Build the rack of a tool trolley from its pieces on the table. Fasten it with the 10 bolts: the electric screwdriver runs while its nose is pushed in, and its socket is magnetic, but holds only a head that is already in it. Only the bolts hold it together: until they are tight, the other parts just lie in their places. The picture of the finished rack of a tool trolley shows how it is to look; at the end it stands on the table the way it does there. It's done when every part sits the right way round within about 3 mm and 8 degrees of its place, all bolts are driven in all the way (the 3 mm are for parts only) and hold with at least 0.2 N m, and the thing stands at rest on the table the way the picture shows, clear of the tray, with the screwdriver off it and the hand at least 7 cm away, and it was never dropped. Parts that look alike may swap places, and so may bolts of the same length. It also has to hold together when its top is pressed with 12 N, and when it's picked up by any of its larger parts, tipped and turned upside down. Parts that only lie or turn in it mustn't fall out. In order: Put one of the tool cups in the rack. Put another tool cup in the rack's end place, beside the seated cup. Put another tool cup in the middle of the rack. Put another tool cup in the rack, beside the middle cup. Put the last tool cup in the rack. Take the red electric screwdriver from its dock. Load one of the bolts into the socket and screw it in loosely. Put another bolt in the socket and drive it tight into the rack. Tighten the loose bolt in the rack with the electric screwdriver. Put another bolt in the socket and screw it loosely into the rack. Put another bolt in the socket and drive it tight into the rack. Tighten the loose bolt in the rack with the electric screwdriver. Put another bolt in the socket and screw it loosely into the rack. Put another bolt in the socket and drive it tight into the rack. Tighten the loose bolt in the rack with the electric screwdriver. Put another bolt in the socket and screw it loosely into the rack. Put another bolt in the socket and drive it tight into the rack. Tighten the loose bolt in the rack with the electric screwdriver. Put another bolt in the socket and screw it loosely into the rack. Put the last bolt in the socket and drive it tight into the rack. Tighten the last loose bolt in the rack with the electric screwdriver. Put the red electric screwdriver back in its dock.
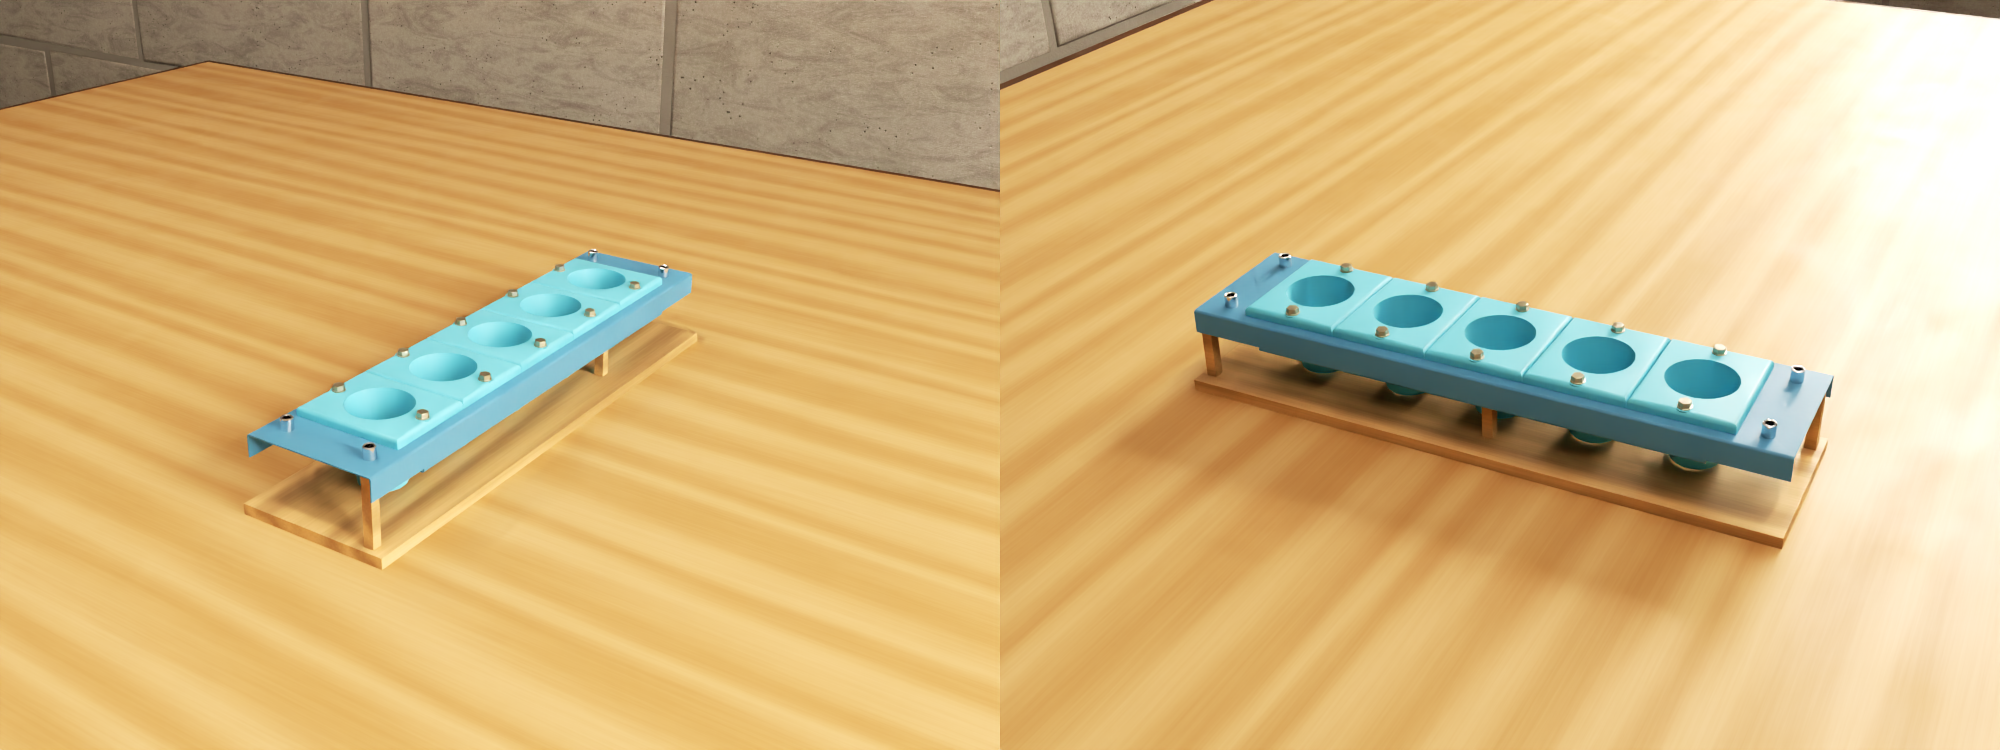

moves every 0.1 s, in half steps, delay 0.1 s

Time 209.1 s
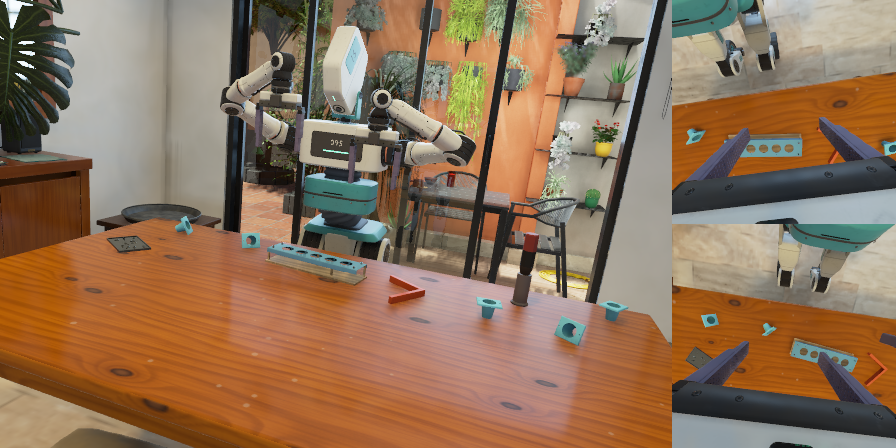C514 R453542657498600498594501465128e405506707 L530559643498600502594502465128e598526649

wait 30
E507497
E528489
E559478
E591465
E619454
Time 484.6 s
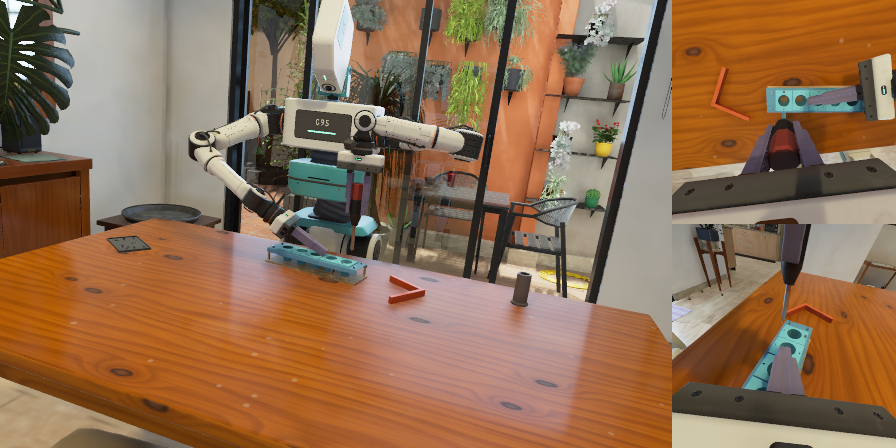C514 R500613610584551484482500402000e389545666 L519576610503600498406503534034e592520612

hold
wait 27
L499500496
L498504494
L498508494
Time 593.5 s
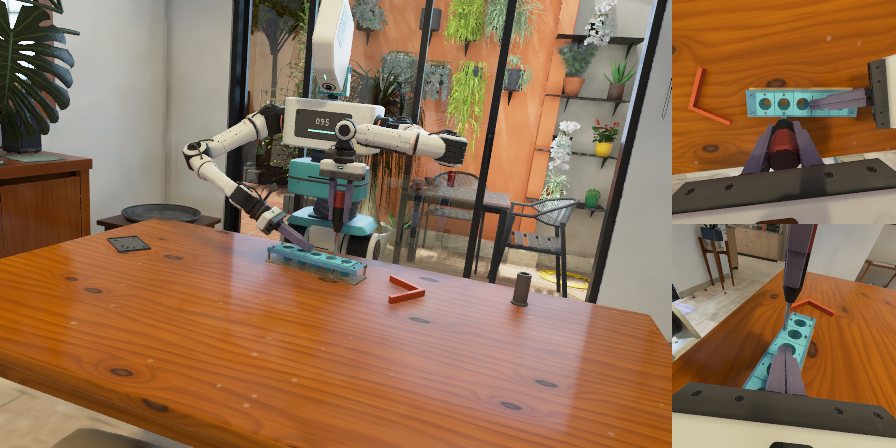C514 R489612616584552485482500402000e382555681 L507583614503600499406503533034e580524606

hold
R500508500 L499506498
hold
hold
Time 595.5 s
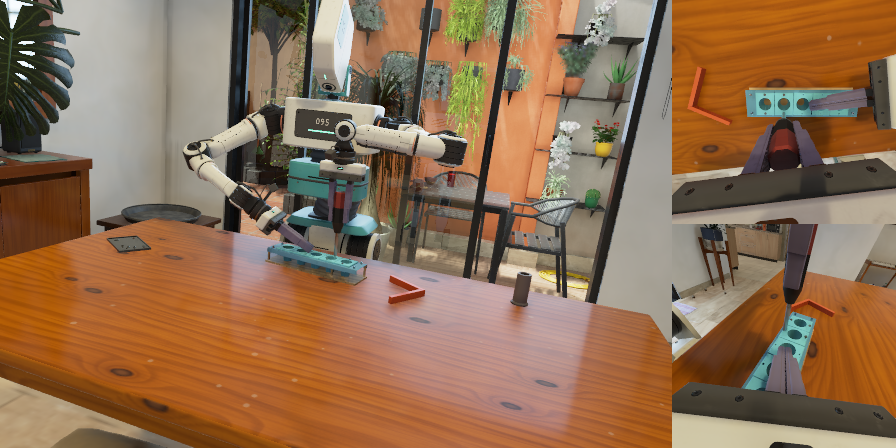C514 R489612616584552485482501402000e382555681 L507584614503600500406503533034e580524606

L501508498
hold
hold
L500506500
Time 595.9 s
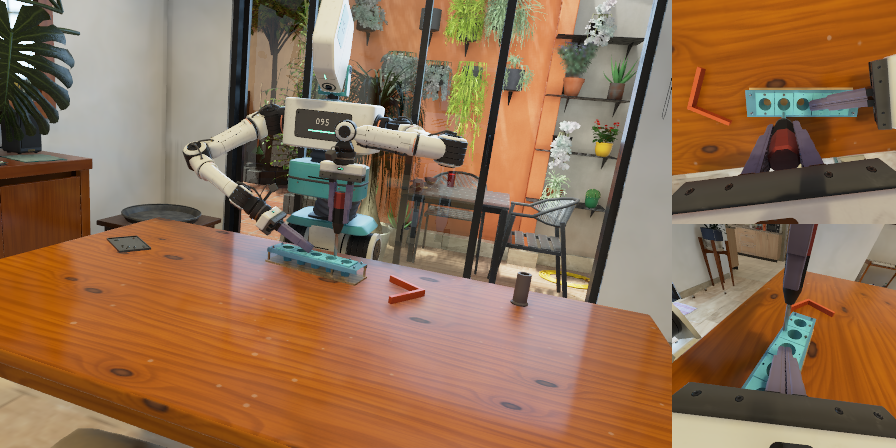C514 R489612616584552485482500402000e382555681 L507584614503600500406503533034e580524607

hold
hold
hold
hold
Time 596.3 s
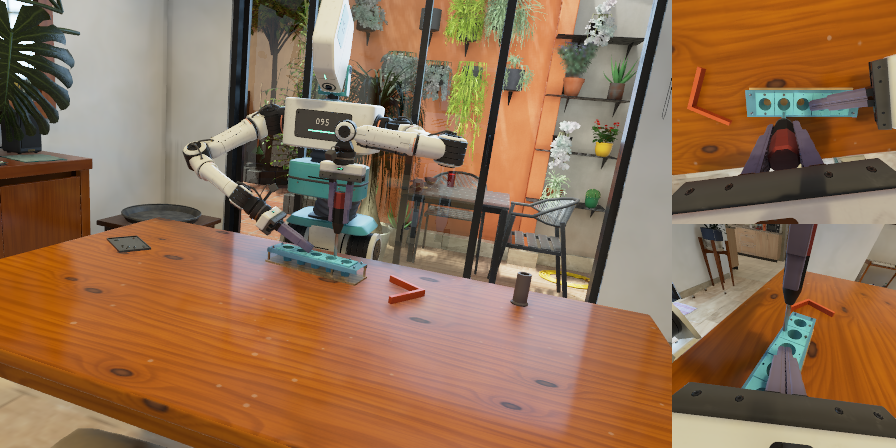C514 R489612616584552485482501402000e382555681 L507584614503600499406503533034e580524606

hold
hold
hold
hold
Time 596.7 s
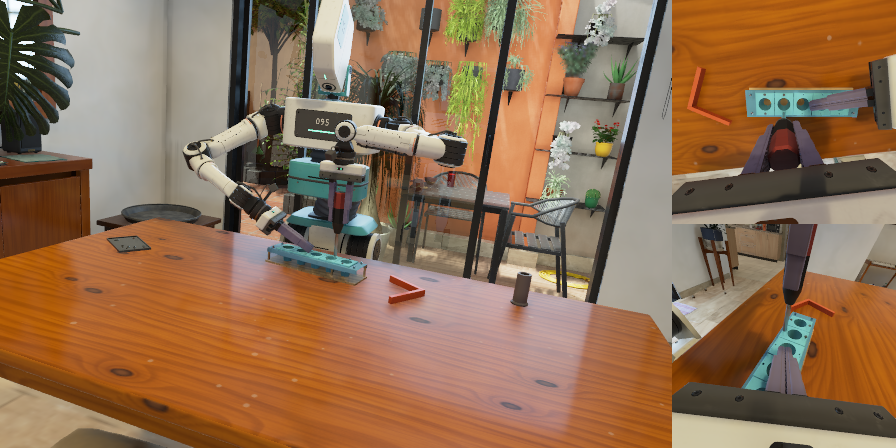C514 R489612616584552485482501402000e382555681 L507584614503600499406503533034e580524606

hold
L500506500
hold
hold
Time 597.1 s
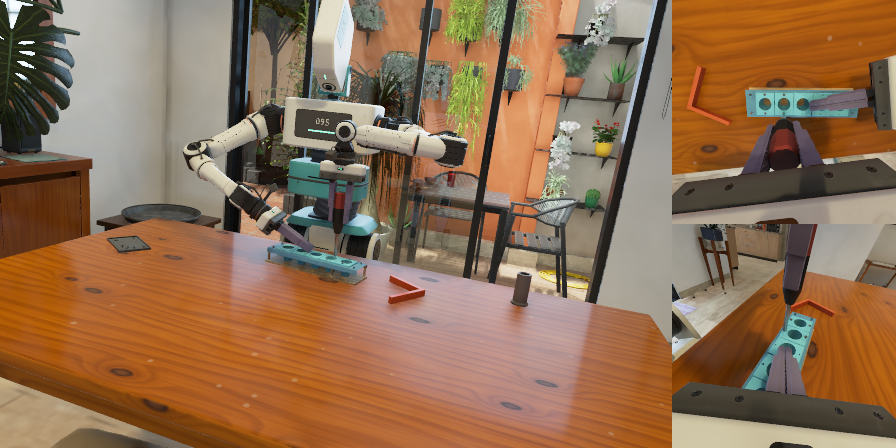C514 R489612616584552485482501402000e382555681 L507584614503600499406503533034e580524606

hold
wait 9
L499506498
hold
hold
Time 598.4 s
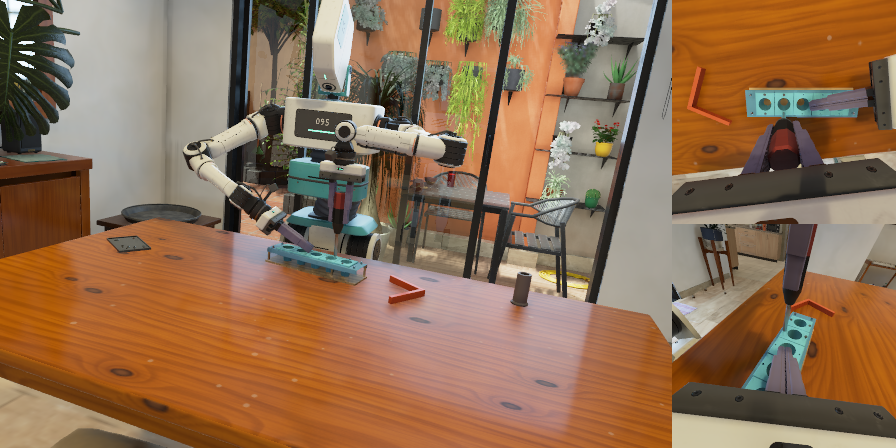C514 R489612616584552485482500402000e382555681 L507584614503600500406503533034e580524606

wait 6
L500502500
L500496500
L499488498
L499480496
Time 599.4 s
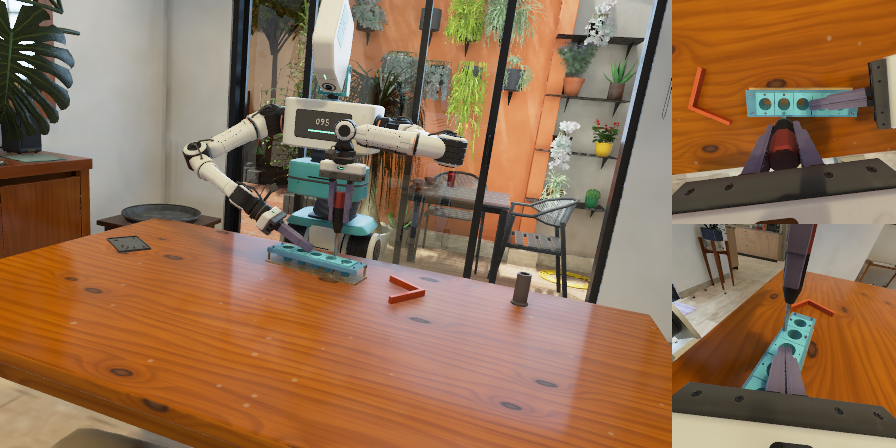C514 R489612616584552485482501402000e382555681 L507584614503600499406503533034e580524606

L492474486e495482497
L486484473
L481494462
L478498458
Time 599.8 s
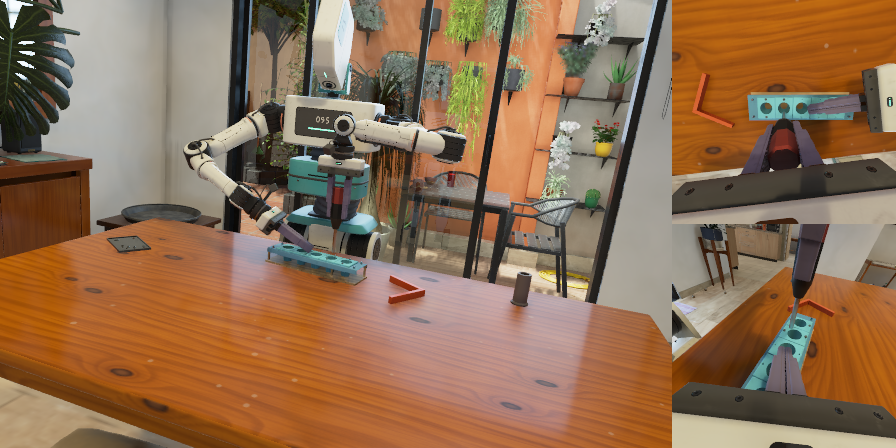C514 R489612616584552485482500402000e383554682 L505580610503600500406503533034e579522606

L482498464
L487500475
L492502486
L496502493
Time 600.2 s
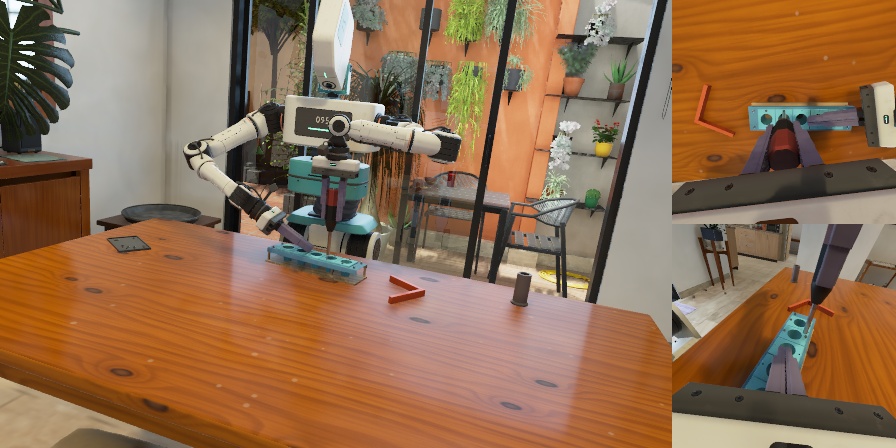C514 R489612616584552485482501402000e383554682 L501580603503600500406503533034e575522605

L499502496
L499504498
L500504500
L500502500
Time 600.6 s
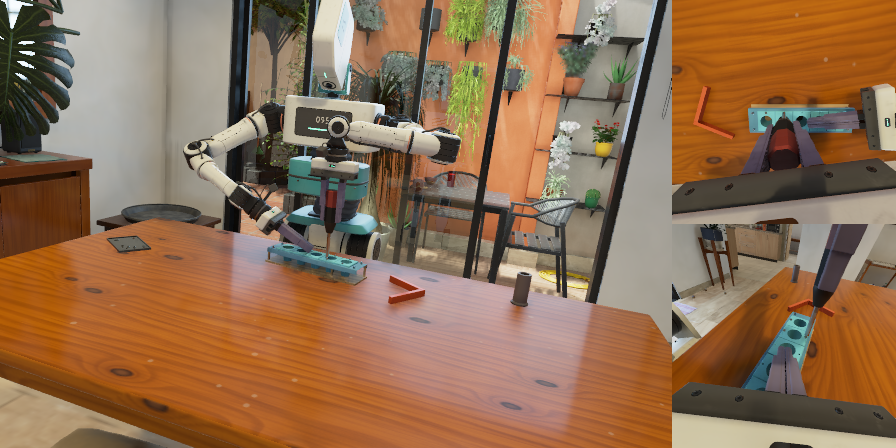C514 R489612616584552485482501402000e383554682 L501581603503600499406503533034e574522604

L500502500
L500504500
L500504500
L500506500
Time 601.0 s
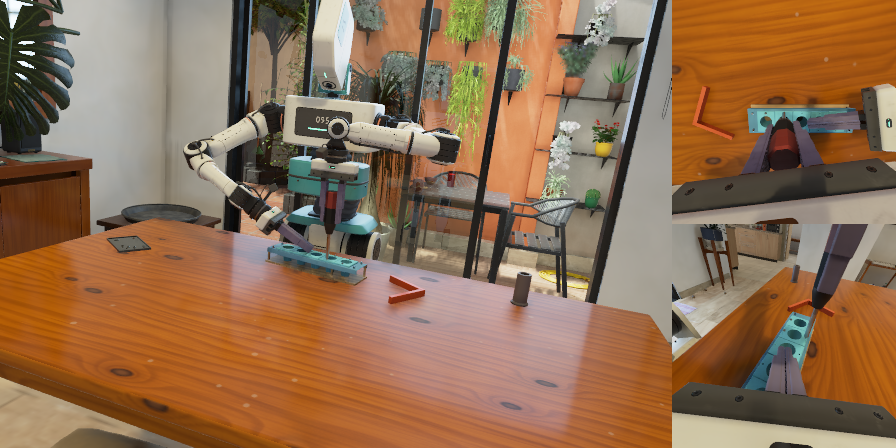C514 R489612616584552485482500402000e383554682 L501582603503600499406503533034e574523604

L500508500
L502508499
L502508499
L502510499
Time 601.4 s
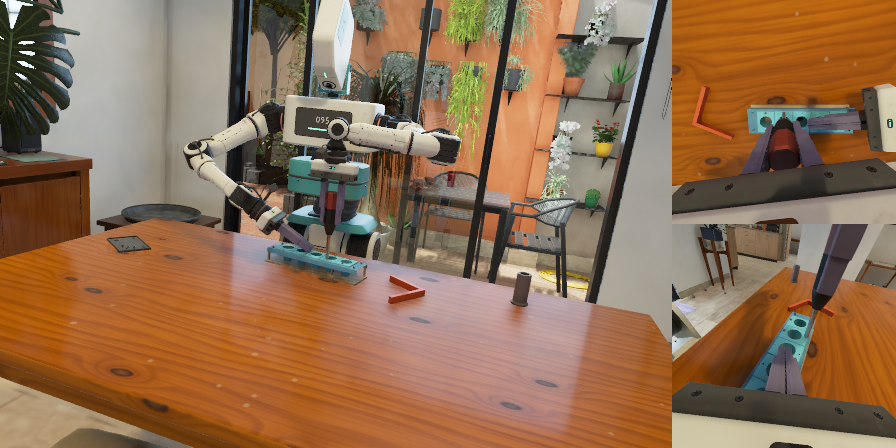C514 R489612616584552485482500402000e383554682 L501582603503600499406503533034e574523604

L500510500
L500510500
hold
hold
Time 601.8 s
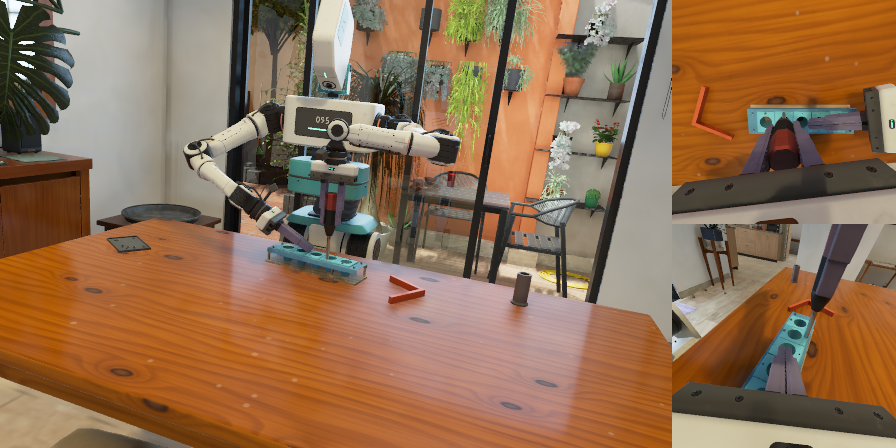C514 R489612616584552485482500402000e383554682 L501583603503600499406503533034e574523604

hold
hold
hold
hold
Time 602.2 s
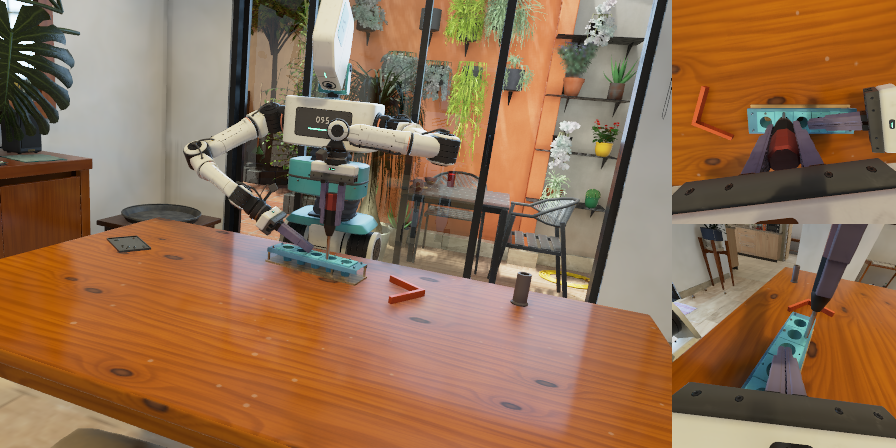C514 R489612616584552485482500402000e383554682 L501583603503600499406503533034e574524605

hold
hold
hold
hold
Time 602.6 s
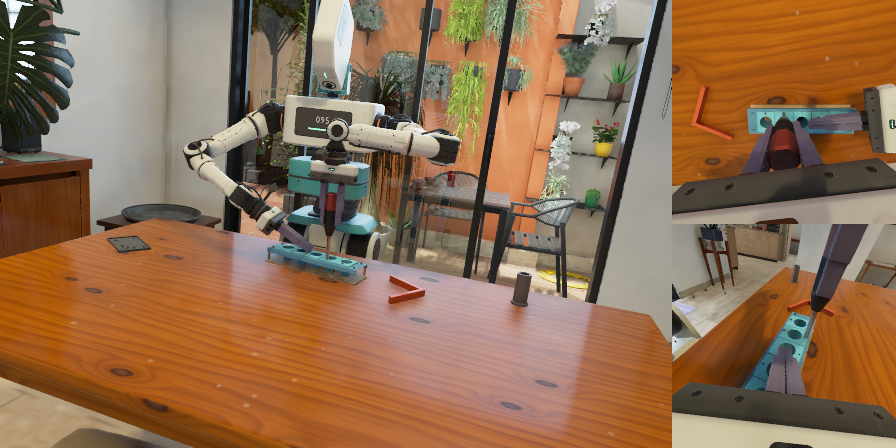C514 R489612616584552485482500402000e383554682 L501583603503600499406503533034e574524604

hold
hold
hold
L500506500
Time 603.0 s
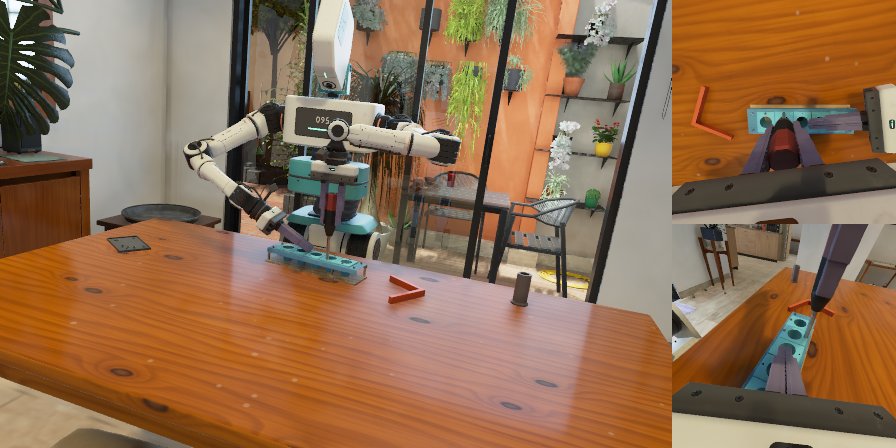C514 R489612616584552485482500402000e383554682 L501583603503600499406503533034e575524605

hold
L500506500
hold
hold
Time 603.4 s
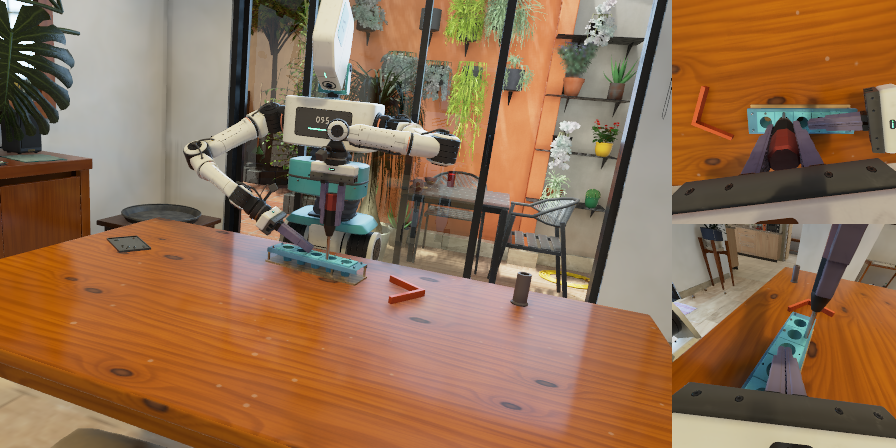C514 R489612616584552485482500402000e383554682 L501583603503600499406503533034e574524604

L500506500
hold
L500506500
hold
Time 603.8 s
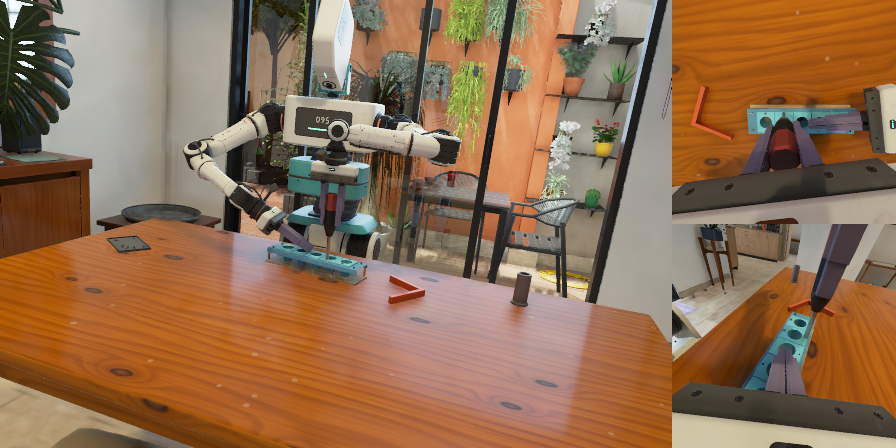C514 R489612616584552485482500402000e383554682 L501584603503600499406503533034e575524605

hold
L500506500
hold
L500508500
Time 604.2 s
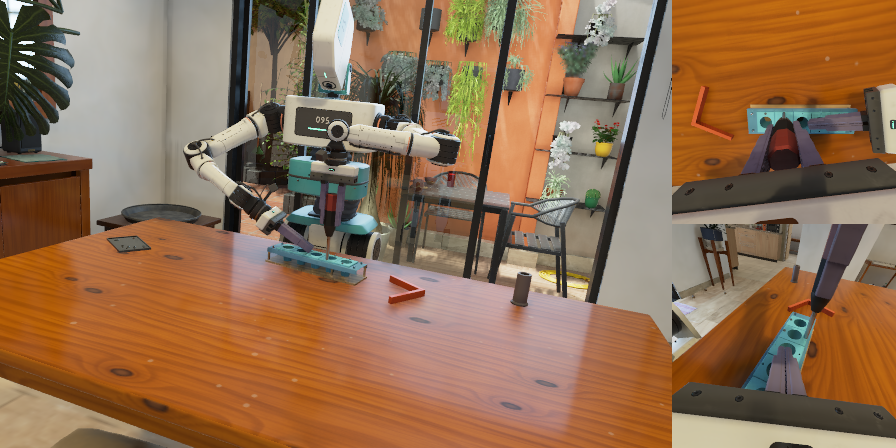C514 R489612616584552485482500402000e383554682 L501584603503600499406503533034e574524605

hold
hold
hold
hold
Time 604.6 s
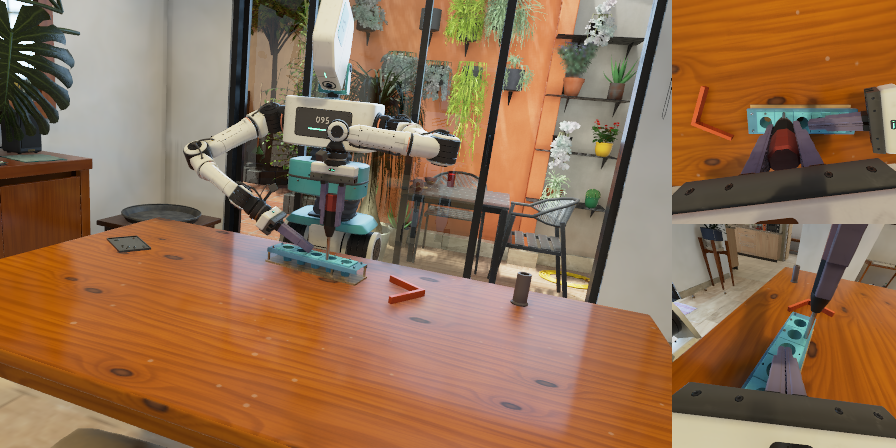C514 R489612616584552485482500402000e383554682 L501584603503600499406503533034e574524605

hold
hold
hold
hold
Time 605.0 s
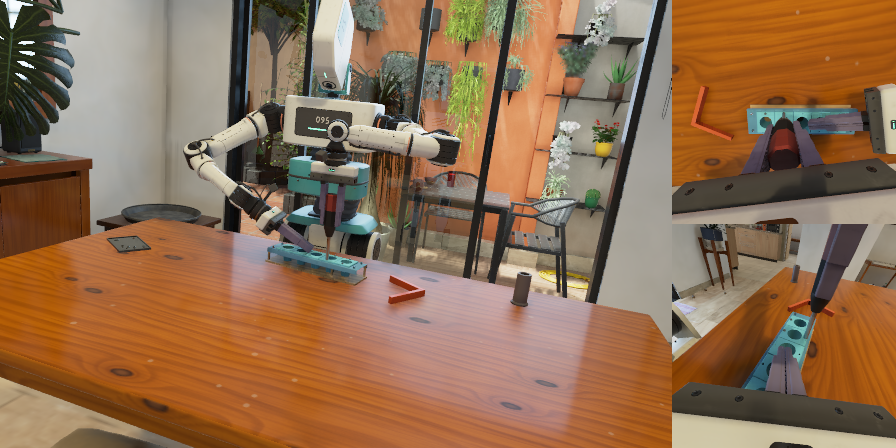C514 R489612616584552485482500402000e383554682 L501584603503600499406503533034e574524605

hold
hold
hold
hold
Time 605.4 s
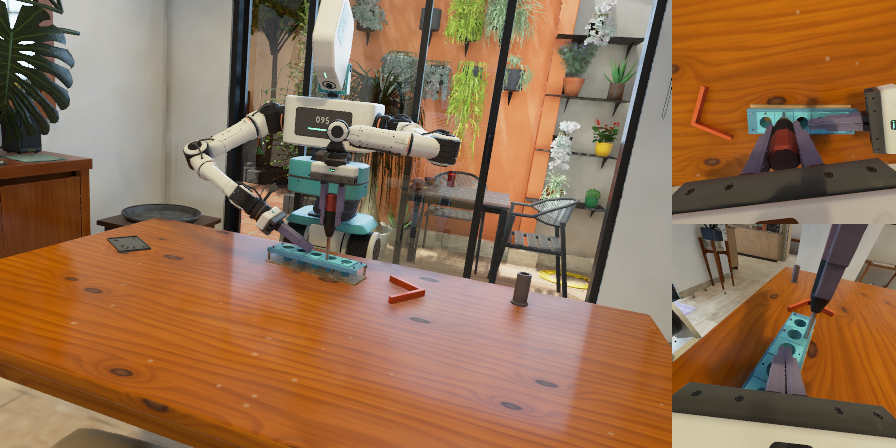C514 R489612616584552485482500402000e383554682 L501584603503600499406503533034e574524605

hold
hold
hold
L500508500
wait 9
L499506498
hold
hold
hold
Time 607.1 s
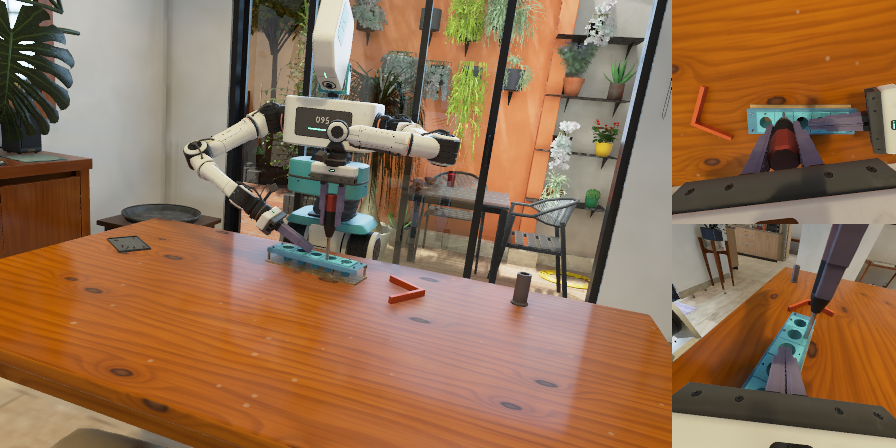C514 R489612616584552485482500402000e383554682 L501584603503600499406503533034e574524605

hold
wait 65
L500502500
L500496500
L500488500
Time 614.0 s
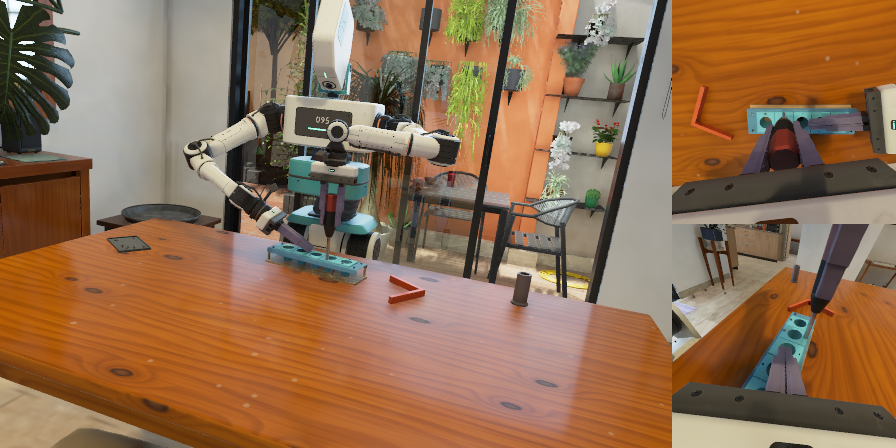C514 R489612616584552485482500402000e383554682 L501584603503600499406503533034e574524605

L498478499
R501504502 L495458497
R501498502 L488452493
R501484502 L470452483
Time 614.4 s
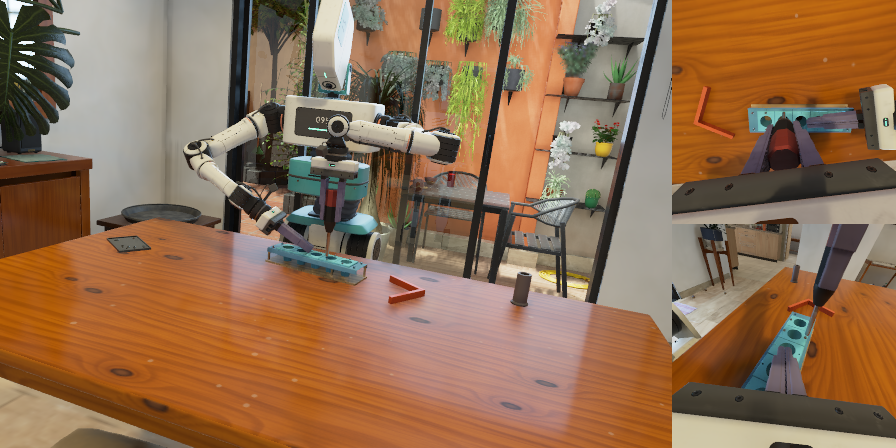C514 R489612616584552485482501402000e382554682 L500579603503600499406503533034e574522604

R496472501 L450452477
R486464502501500502500 L433454467
R472464504501500504512 L421458462
R448474506503500510500 L416460459
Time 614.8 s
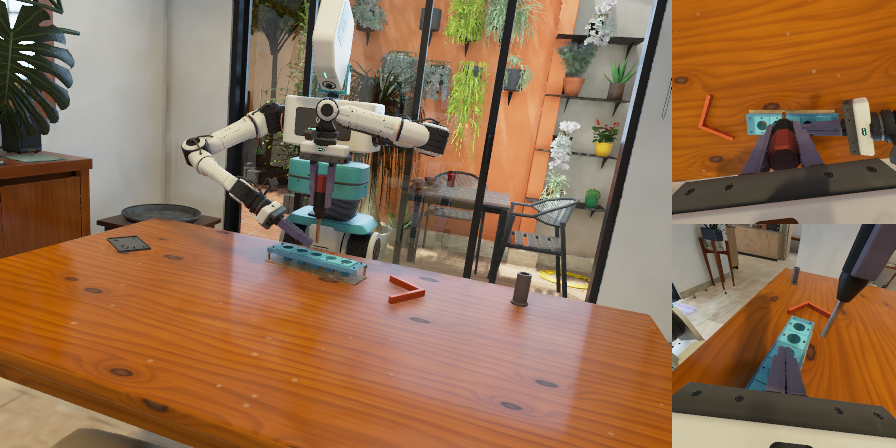C514 R488607616584553486482501402000e380550681 L490569597503600500406503533034e563517602

R426486510502498514500 L418464460
R408498513500498516500 L425468463
R400508513501498518500 L437472468
R396510514503498520500 L456480477
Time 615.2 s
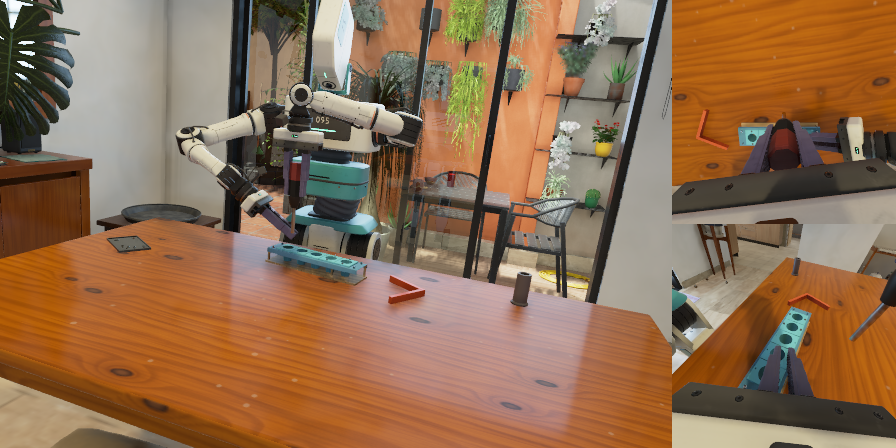C514 R472604618578561486483500402012e373542687 L473561589503600500406503533034e543512602

R394508515503498520500e474462534 L475488484
R395508517503498520500 L490494493
R395510517504498522500
R394510515502498522500
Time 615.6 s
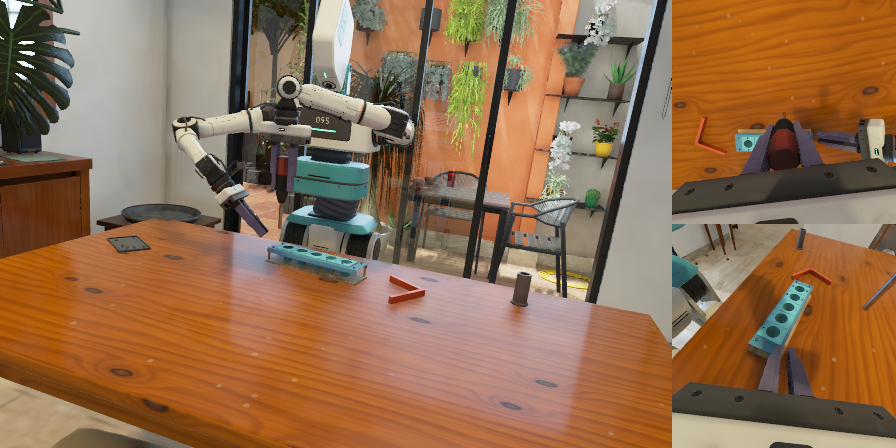C514 R448606621568572488484500401012e367535696 L466559585503600500406503533034e536509603

R394508513502498520500
R397508512503498520500
R400508513503498520500 L500498500
R398510514503498520500
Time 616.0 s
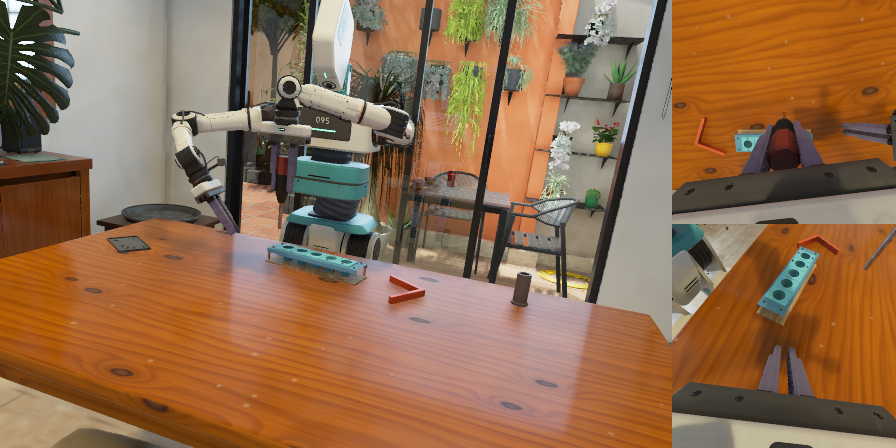C514 R424607625556582491485499401012e364531703 L466559585503600499406503533034e536509603

R394510515503498520500e494480516
R394508515503500520500
R396508514503498520500
R394510515504498522500
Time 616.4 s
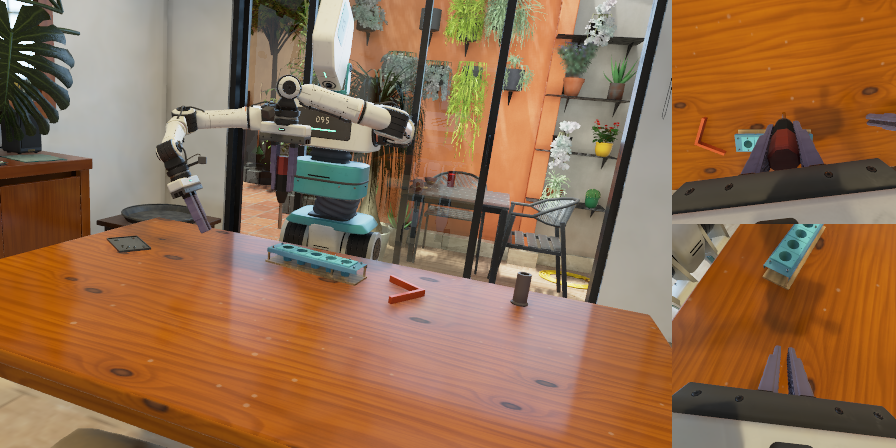C514 R401609628544590493486499401012e363527707 L466559585503600499406503533034e536509603

R394508513502498522500
R394508513502498522500
R392508514503498520500
R392508514503500520500
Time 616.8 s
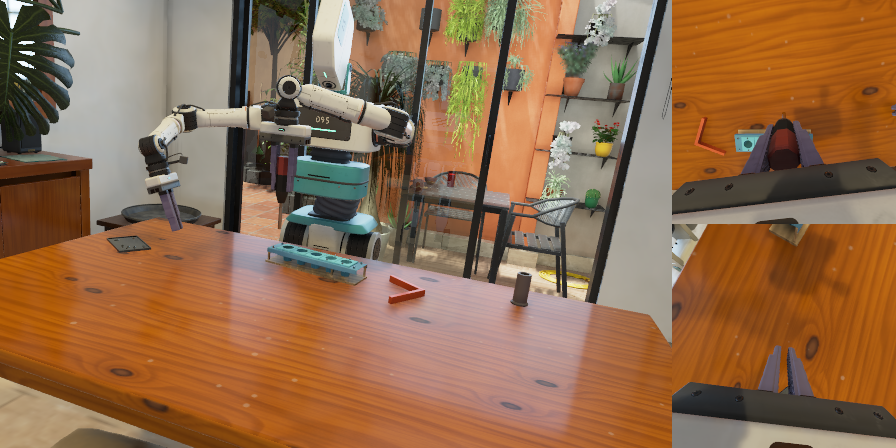C514 R377611631529595495488499401012e362526709 L466559585503600499406503533034e536509603

R392508514504498522500
R392508514504498522500e501492487
R394506513504498522500
R397504512503498520500
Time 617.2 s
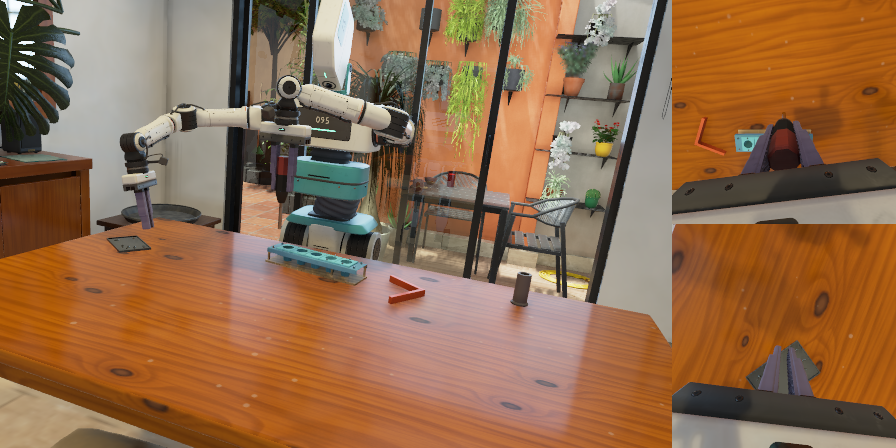C514 R353613634515599499489500401012e363525708 L466559585503600499406503533034e536510603

R406508514503498518500
R418514512503498518500
R436520510502500514500
R458526506501500510500
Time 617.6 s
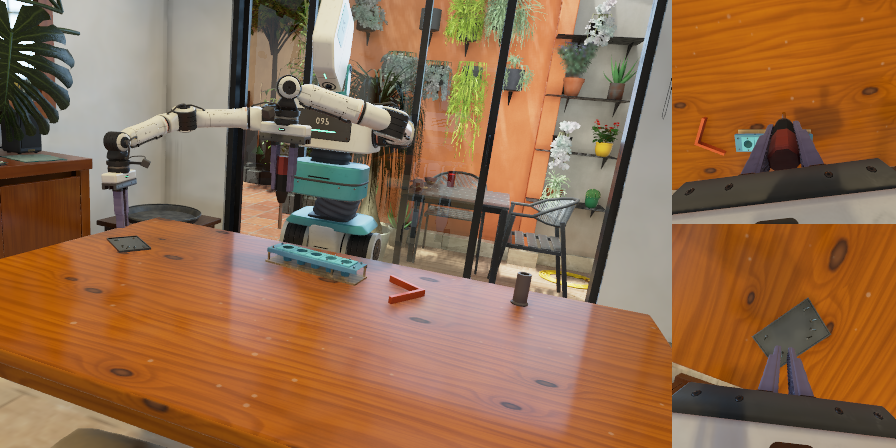C514 R332614637502600501491501400012e363525704 L466559585503600499406503533034e536510603

R480528503
R492524502
R498514501
R499506498
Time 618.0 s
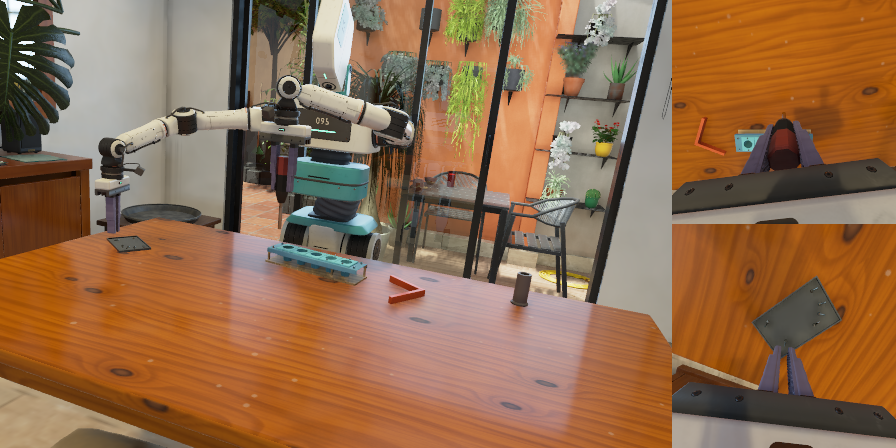C514 R325620638498600502491502400012e364528701 L466559585503600499406503533034e536510603

hold
R502500499
hold
hold
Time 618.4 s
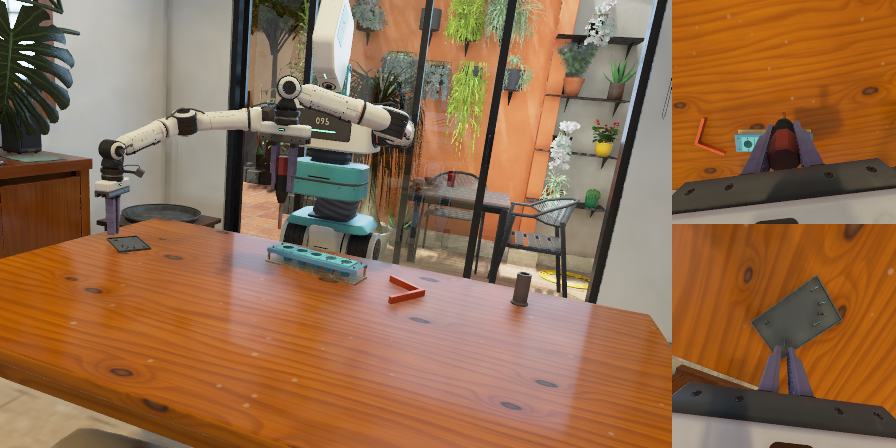C514 R326621638498600502491501400012e364528701 L466559585503600499406503533034e536510603

hold
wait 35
R504502499
R506504500
R508506500
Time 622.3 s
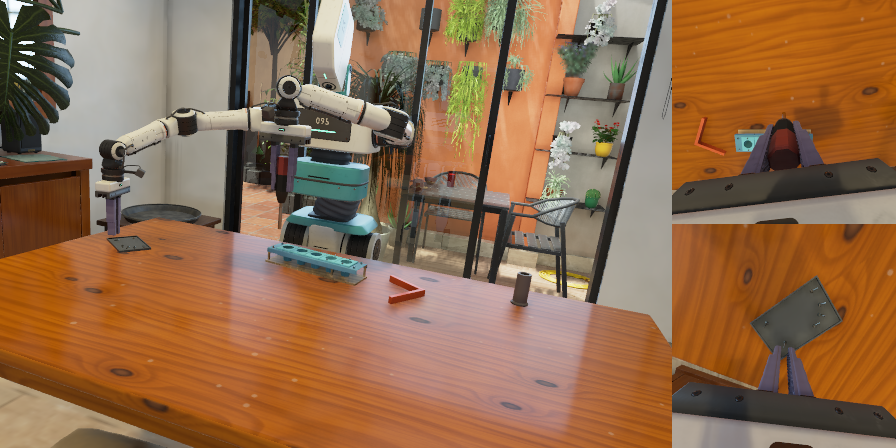C514 R326621638498600502491501400012e364528701 L466559585503600499406503533034e536510603

R510506499
R510506499
R509506502
R508506500
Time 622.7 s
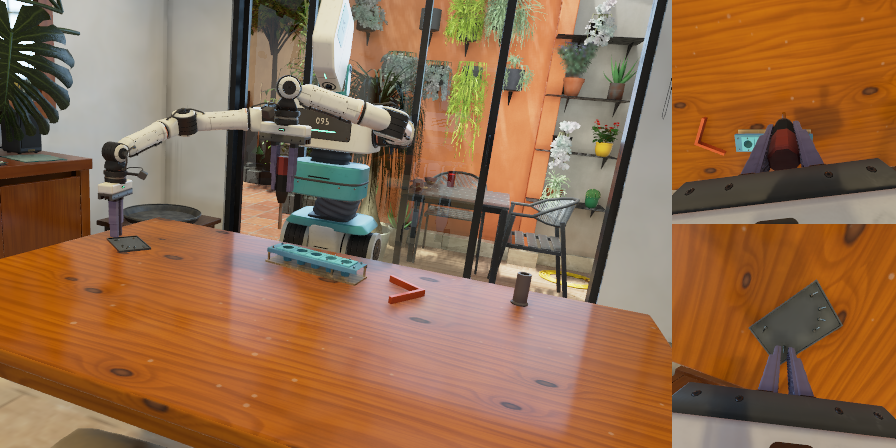C514 R328622638497600502491501400012e364529702 L466559585503600499406503533034e536510603

R506508500
R504508499
R502508499
R502508499
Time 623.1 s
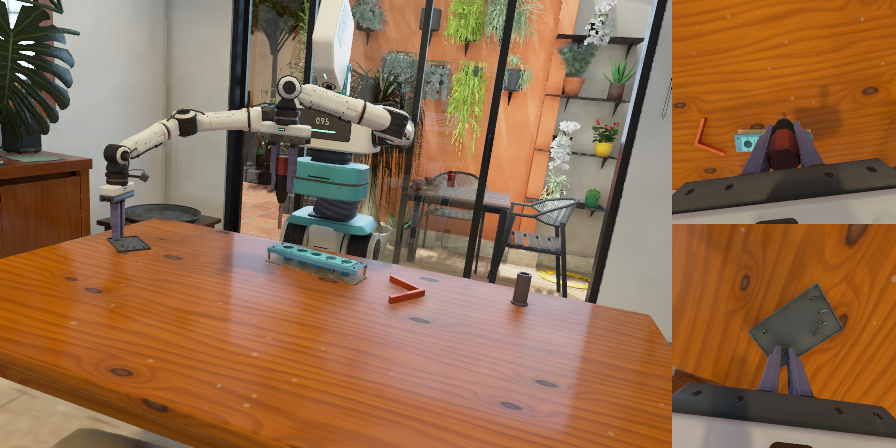C514 R329624638497600502491501400012e364529702 L466559585503600499406503533034e536510603

R500508500
R500508500
R500506500
R500506500
